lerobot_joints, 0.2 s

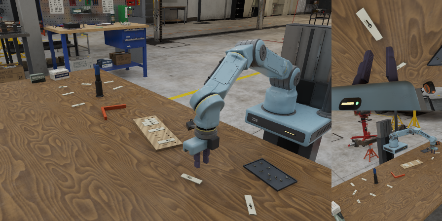R joints -4 62 13 53 -33 78 -97, 736 115 77, 0 4 -100, -100 1 0, 28. Torso joints 455. Base. Camera 1272 572 551, -58 -71 -40, -77 63 0
{"j1.pos": -3.7, "j2.pos": 61.8, "j3.pos": 13.4, "j4.pos": 53.3, "j5.pos": -32.6, "j6.pos": 77.6, "j7.pos": -97.0, "grip.pos": 39, "t1.pos": 454.9, "forward.pos": 0.0, "left.pos": 0.0, "turn_left.pos": 0.0}

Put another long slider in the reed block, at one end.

{"j1.pos": -3.9, "j2.pos": 64.0, "j3.pos": 14.8, "j4.pos": 50.6, "j5.pos": -34.5, "j6.pos": 78.8, "j7.pos": -105.1, "grip.pos": 39, "t1.pos": 454.9, "forward.pos": 0.0, "left.pos": -0.1, "turn_left.pos": 0.0}
